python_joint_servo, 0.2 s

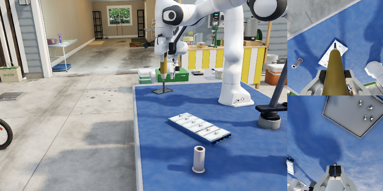R joints -27 6 -11 145 21 40 -24, 405 -600 887, 1 27 -96, -52 -82 -23, 2. L joints 27 22 21 86 -8 73 24, 542 -107 1119, 1 -1 -100, -42 -91 0, 35. Camera 710 1047 1322, -5 -94 -33, -100 6 -3
right.servo_j([-0.476, 0.097, -0.184, 2.539, 0.371, 0.705, -0.422])
right.gripper.move(0.002)
left.servo_j([0.476, 0.387, 0.359, 1.499, -0.141, 1.274, 0.420])
left.gripper.move(0.035)

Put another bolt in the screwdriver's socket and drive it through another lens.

right.servo_j([-0.471, -0.002, -0.159, 2.613, 0.443, 0.816, -0.662])
right.gripper.move(0.004)
left.servo_j([0.476, 0.385, 0.359, 1.499, -0.141, 1.275, 0.421])
left.gripper.move(0.025)
